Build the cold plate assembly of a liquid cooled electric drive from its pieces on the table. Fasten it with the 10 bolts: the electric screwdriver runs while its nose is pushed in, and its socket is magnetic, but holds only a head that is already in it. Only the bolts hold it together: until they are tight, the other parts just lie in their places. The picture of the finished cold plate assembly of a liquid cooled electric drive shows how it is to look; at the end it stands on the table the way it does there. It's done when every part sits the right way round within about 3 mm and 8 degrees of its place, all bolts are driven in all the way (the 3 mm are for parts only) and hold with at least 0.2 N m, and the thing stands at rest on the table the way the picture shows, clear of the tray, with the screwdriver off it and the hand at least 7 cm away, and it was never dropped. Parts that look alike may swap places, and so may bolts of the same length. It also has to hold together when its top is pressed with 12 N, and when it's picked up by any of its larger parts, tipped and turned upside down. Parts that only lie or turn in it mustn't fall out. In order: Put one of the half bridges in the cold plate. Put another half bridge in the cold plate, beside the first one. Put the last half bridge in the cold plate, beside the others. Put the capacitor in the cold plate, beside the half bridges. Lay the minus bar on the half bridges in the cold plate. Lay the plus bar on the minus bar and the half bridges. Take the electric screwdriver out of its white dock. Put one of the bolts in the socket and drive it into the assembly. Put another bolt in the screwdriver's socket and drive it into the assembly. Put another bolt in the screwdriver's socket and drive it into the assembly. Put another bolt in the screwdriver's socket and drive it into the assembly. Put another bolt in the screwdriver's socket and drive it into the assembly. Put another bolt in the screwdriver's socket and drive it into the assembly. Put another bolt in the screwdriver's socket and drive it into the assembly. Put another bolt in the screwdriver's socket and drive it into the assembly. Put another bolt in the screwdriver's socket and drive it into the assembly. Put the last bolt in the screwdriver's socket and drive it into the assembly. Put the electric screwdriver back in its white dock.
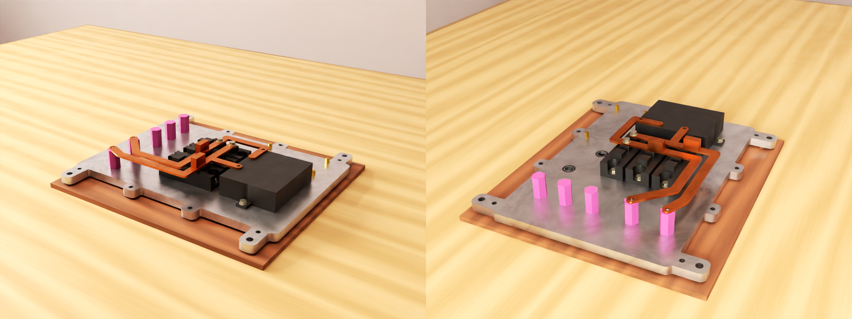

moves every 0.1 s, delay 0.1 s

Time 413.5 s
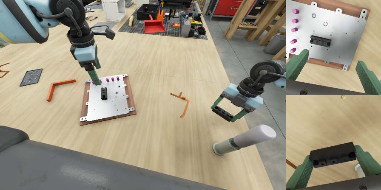C552 R586605308481597483568500427077e627539248 L453573333500600500523500403090e385521296 E512552

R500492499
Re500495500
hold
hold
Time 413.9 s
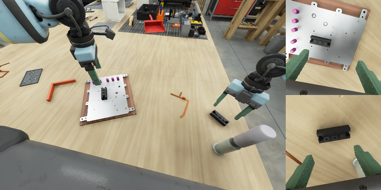C552 R586602307481597482568500427068e627537248 L453573333500600500523500403090e385520296 E512552

hold
hold
hold
R500500500500499500527
hold
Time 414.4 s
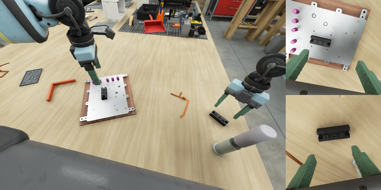C552 R586602307481597482568500427076e627537248 L453573333500600500523500403090e385520296 E512552

hold
hold
R500498500
R500494500
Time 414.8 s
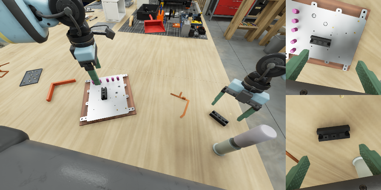C552 R586602307481597482569500427095e627537248 L453573333500600500523500403090e385520296 E512552

R501488500
R501482500
R500480499
R500484499
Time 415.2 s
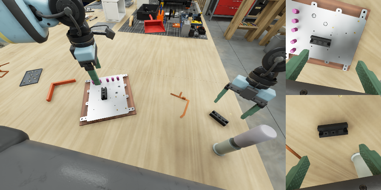C552 R587594307481597482569500427095e628534247 L453573333500600500523500403090e385520296 E512552

R499489500
hold
hold
R500500500
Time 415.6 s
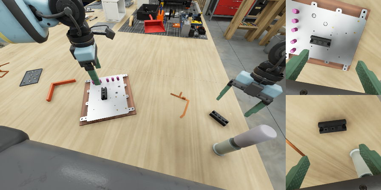C552 R586592307481597482569500427095e628533247 L453573333500600500523500403090e385520296 E512552

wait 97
R501503500501502498500
R503511501505504493500
R505520501509506489500
R507530501511507487500
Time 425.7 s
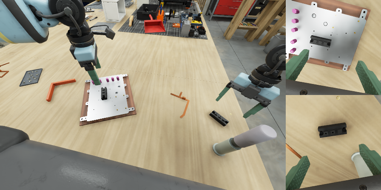C552 R588598307492599492563499423095e629534245 L453573333500600500523500403090e385520296 E512552

R506534501510507488500
R503528500506504493500
R501518500e500503501
R500508500
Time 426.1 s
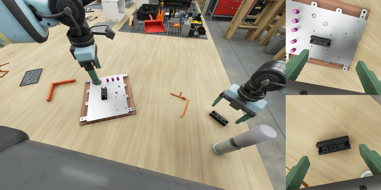C552 R589608307500600500559499420095e629535244 L453572333500600500523500403090e385520296 E512552

R499501500
hold
hold
hold
hold
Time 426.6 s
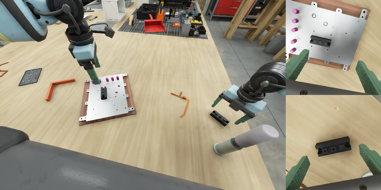C552 R589608307500600500560500420095e629535244 L453572333500600500523500403090e385520296 E512552

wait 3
R500502500
R500509500
R500517500
R500521500
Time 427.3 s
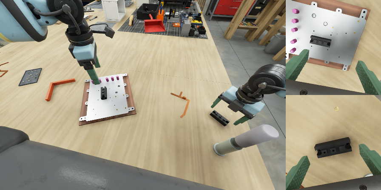C552 R589611307500600500560500420095e629537245 L453572333500600500523500403090e385520296 E512552

R500521500
R500515500
R500509500
R500504500
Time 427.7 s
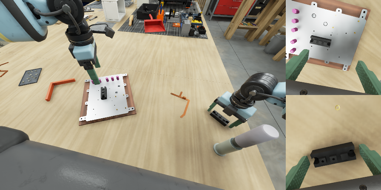C552 R589618307500600500560500420095e628540246 L453572333500600500523500403090e385520296 E512552

R500504500
hold
hold
R500500500500500500473
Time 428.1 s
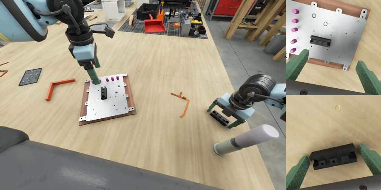C552 R589619307500600500560500420095e628540246 L453572333500600500523500403090e385520296 E512552

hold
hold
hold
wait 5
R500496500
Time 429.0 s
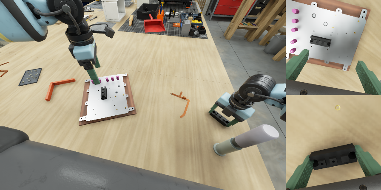C552 R589619307500600500560500420077e628540246 L453572333500600500523500403090e385520296 E512552

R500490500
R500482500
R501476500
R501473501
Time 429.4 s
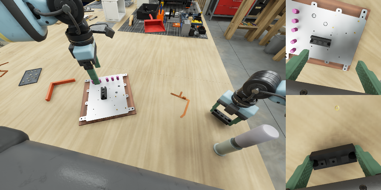C552 R589611307500600500560500420077e629538245 L453572333500600500523500403090e385520296 E512552

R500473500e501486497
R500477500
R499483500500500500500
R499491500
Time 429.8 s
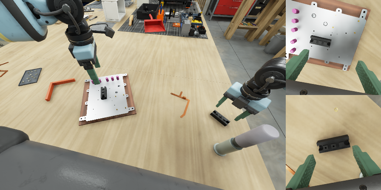C552 R589602307500600500560500420068e629533244 L453572333500600500523500403090e385520296 E512552

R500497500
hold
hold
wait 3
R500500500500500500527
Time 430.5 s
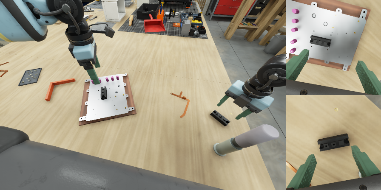C552 R589601307500600500560500420069e629533244 L453572333500600500523500403090e385520296 E512552

hold
hold
hold
R500499500
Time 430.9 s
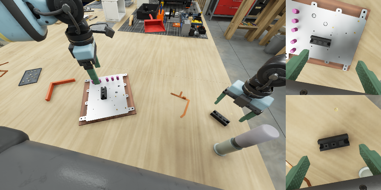C552 R589601307500600500560500420095e629533244 L453572333500600500523500403090e385520296 E512552

R500494500
R500488499
R500483499
R500480500
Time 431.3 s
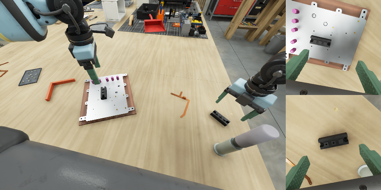C552 R589596307500600500560500420095e630531243 L453572333500600500523500403090e385520296 E512552

R500483500
R500488500
R500494500
hold
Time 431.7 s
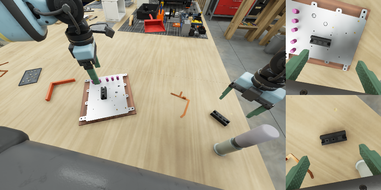C552 R589591307500600500559500420095e630530242 L453572333500600500523500403090e385520296 E512552

hold
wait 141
R500505500
R500513501
R500523501500501500500
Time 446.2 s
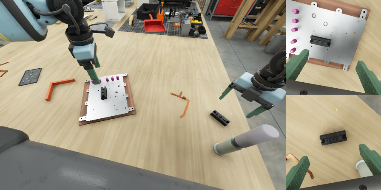C552 R589594307500600500560500420095e630531243 L453572333500600500523500403090e385520296 E512552

R501530501e499508503
R501533500
R501533500
R500531499500501500500
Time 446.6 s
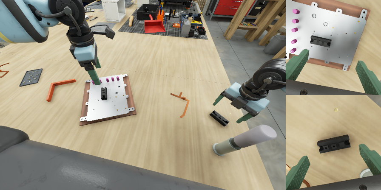C552 R589610308500600500559500419095e629536245 L453573333500600500523500403090e385520296 E512552

R500527500
R500522500
R500515500
R500509500
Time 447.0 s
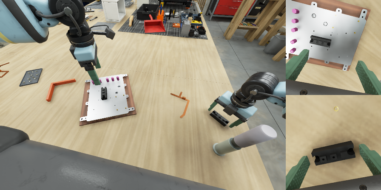C552 R589618308500600500558500419095e629541246 L453573333500600500523500403090e385520296 E512552

R500506500
R500504500
hold
hold
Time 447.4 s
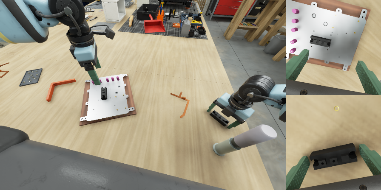C552 R589620308500600500558500419095e628542246 L453573333500600500523500403090e385520296 E512552

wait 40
R500500500500500500473
hold
hold
hold
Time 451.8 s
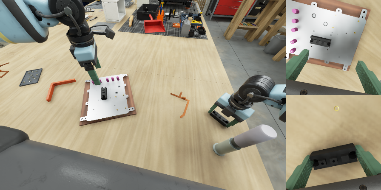C552 R589620308500600500558500419077e628542246 L453573333500600500523500403090e385520296 E512552

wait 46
R500499500
R500496500
R500493500
R500493500
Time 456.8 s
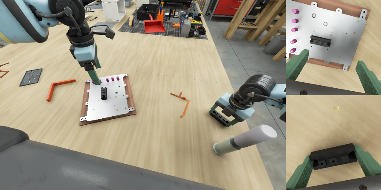C552 R589619308500600500558500419077e629541246 L453573333500600500523500403090e385520296 E512552

R501495500
R501497500
hold
hold
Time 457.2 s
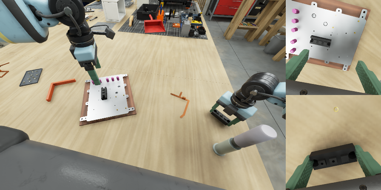C552 R589617308500600500558500419077e629540245 L453573333500600500523500403090e385520296 E512552

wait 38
R500495499
R500487499
R500478500
R501471500
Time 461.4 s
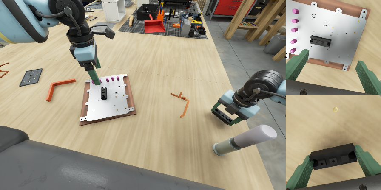C552 R589612307500600500558500419077e629539244 L453573333500600500523500403090e385520296 E512552

R501471501
R500479500
R499488500
R500495500
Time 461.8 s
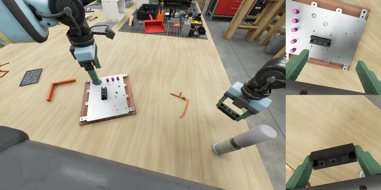C552 R589603307500600500558500419077e630535243 L453573333500600500523500403090e385520296 E512552

hold
hold
R500500500
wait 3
B499502500
B498506500
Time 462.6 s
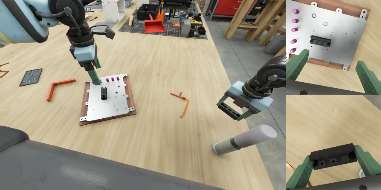C552 R589603307500600500558500419077e630535243 L453573333500600500523500403090e385520296 E512552

B496512500
B494517500
B493521500
B492525500
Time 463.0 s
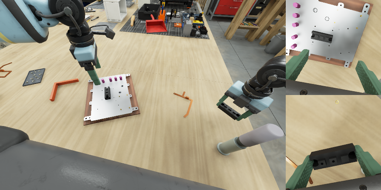C552 R590602307500600500558500419077e630535243 L453573333500600500523500403090e385520296 E512552

B490529500
B489532500
B488534500
B488536500
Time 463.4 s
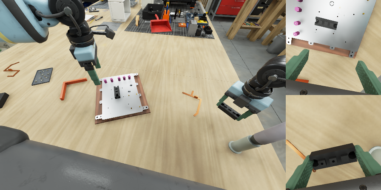C552 R590602307500600500558500419077e632535244 L453573333500600500523500403090e387520297 E512552

B487537500
B487537500
B488536499
B488535499
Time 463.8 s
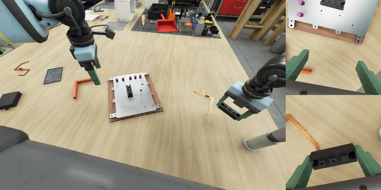C552 R590602307500600500558500419077e632535244 L453573333500600500523500403090e387520297 E512552

B489533500
B490530500
B491527500
B492523500
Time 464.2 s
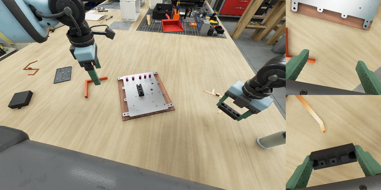C552 R590602307500600500558500419077e630535243 L453573333500600500523500403090e385520296 E512552

B494518500
B495513500
B497508500
hold
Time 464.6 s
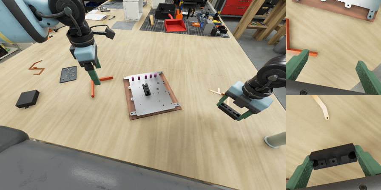C552 R590602307500600500558500419077e630535243 L453573333500600500523500403090e385520296 E512552

hold
hold
hold
hold
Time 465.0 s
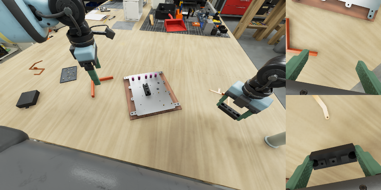C552 R590602307500600500558500419077e630535243 L453573333500600500523500403090e385520296 E512552

hold
hold
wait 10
R497500502500497500500
R490500506500490500500
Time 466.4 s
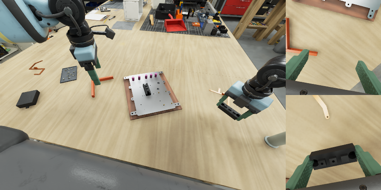C552 R589602308500600500559500420077e630535244 L453573333500600500523500403090e385520296 E512552

R480500511500481500500
R470500516500471500500
R462499520501463500500
R458499524501458500500e474498534
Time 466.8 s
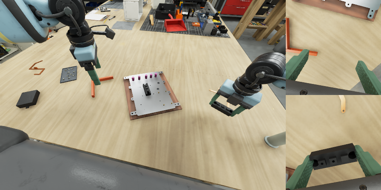C552 R580602313500600500582500443077e623536254 L453573333500600500523500403090e385520296 E512552

R456499525501456500500
R456499524500456500500
R456499523500456501500
R457498523501456501500
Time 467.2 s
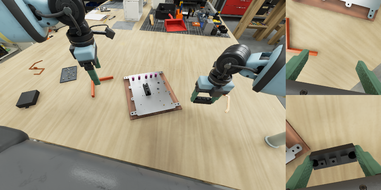C552 R561602323501600500600499505077e609536268 L453573333500600500523500403090e385520296 E512552

R457498523501455500500
R456498525501455500500e459500526
R455498525501455500500
R455499525501456500500
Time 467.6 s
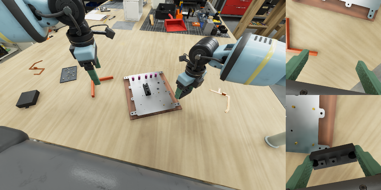C552 R540601335500600500569500572077e592536280 L453572333500600500523500403090e385520296 E512552

R455500524501456500500
R456501523500456500500
R458503522501458500500
R462507520501462500500
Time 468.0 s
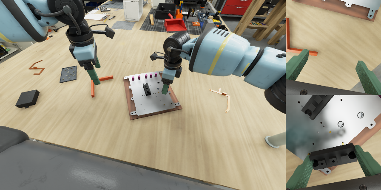C552 R523601344500600500519500598077e570539287 L453572333500600500523500403090e385520296 E512552

R469513516501470500500
R480521511501480500500
R490525507501489500500
R497523503
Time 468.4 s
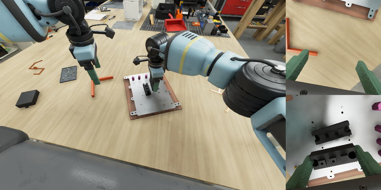C552 R511608350500600501480500598077e555545288 L453572333500600500523500403090e385520296 E512552

R500516500500499500500
R501507500
hold
hold
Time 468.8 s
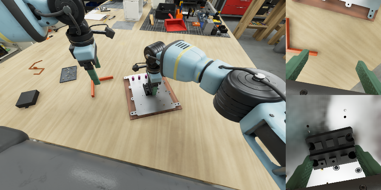C552 R511613351500600501478499598077e554548288 L453572333500600500523500403090e385520296 E512552

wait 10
R501501501
R502502502
R501503501
R500503500
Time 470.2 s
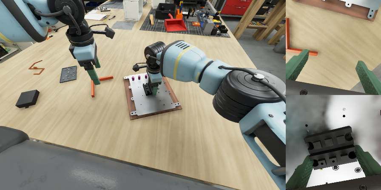C552 R511614351500600501478499598077e554548288 L453572333500600500523500403090e385520296 E512552

R499503500
R499502500
R500501500
R500501500
